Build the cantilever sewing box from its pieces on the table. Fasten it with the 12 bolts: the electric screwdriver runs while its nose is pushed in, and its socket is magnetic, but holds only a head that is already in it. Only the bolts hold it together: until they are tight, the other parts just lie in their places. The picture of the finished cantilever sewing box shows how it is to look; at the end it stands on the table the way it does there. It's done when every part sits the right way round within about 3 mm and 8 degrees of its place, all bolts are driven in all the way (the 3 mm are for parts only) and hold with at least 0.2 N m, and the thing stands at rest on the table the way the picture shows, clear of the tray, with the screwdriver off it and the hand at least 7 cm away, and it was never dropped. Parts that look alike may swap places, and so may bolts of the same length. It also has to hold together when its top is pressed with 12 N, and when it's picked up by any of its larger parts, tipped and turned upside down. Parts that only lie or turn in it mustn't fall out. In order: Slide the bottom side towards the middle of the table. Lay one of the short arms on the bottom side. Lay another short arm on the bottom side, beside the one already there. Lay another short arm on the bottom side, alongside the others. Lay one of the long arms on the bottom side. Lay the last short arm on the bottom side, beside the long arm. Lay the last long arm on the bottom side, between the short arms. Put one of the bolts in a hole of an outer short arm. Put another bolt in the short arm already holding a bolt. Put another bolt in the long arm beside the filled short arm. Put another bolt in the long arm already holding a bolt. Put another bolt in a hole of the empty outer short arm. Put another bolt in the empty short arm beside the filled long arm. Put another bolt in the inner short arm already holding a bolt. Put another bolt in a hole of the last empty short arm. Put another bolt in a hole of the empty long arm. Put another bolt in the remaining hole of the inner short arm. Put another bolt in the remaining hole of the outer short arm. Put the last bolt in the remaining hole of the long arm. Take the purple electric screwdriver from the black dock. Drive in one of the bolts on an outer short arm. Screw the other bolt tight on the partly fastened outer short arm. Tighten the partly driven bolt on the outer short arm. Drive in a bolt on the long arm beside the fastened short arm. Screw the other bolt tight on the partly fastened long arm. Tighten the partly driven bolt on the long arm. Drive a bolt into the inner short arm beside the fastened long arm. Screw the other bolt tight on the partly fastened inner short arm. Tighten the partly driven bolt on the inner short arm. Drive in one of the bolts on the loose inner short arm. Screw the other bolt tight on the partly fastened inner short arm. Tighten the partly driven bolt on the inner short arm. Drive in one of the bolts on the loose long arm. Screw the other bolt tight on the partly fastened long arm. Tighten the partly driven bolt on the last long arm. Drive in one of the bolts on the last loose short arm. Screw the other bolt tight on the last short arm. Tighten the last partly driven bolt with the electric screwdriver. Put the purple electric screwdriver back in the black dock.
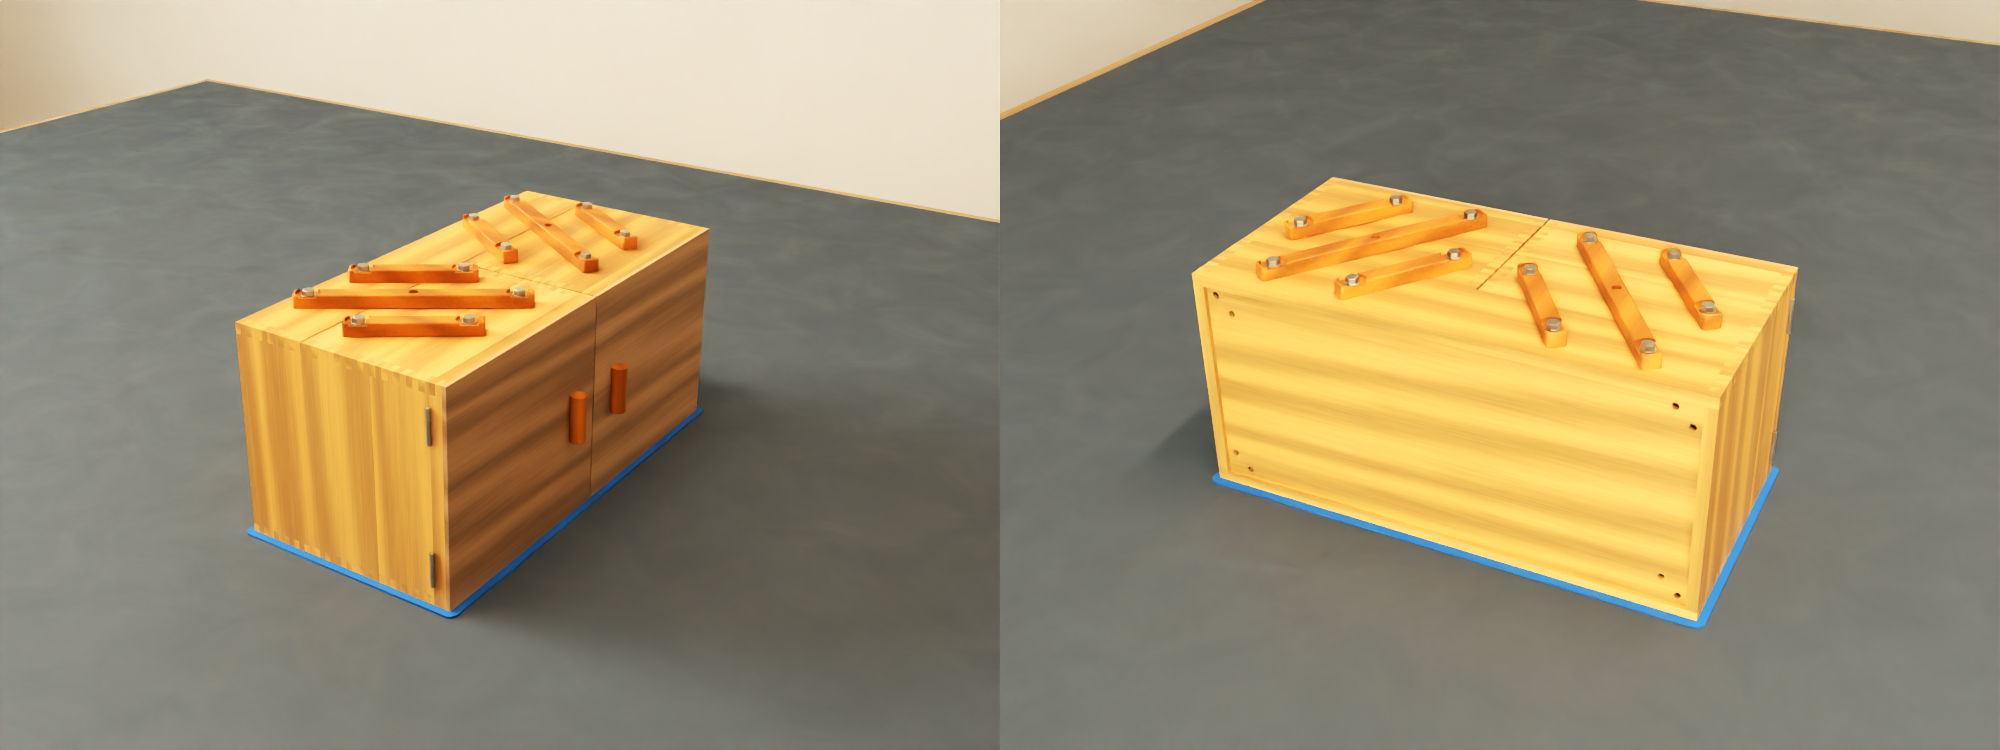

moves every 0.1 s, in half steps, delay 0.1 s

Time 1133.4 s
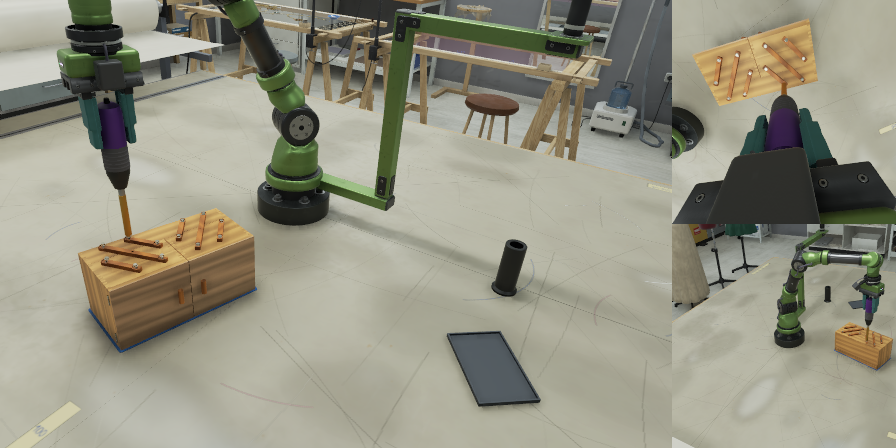C531 R425575430501600498425500434037e455524502

R500500502500462500500
R500500502500460500500
R500500502502460500500
R500498502502464500500
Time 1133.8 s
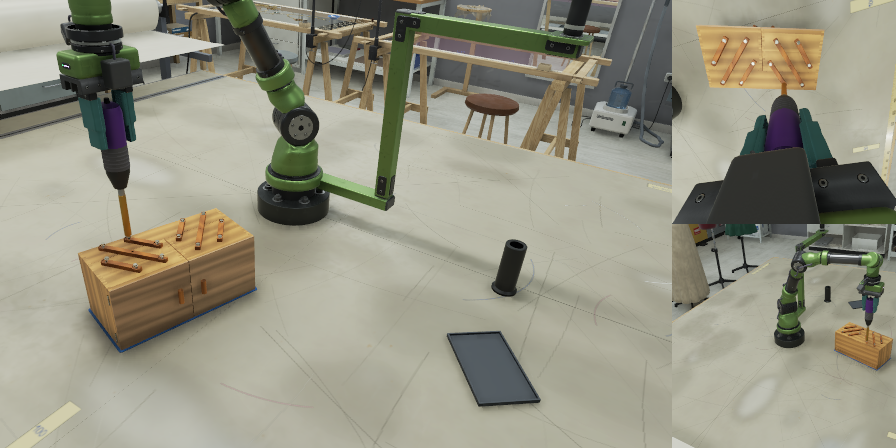C531 R425575430502600498447499415037e455525503

R500500500500472500500
R500500500500486500500
R500500500500510500500
R500500500502530500500
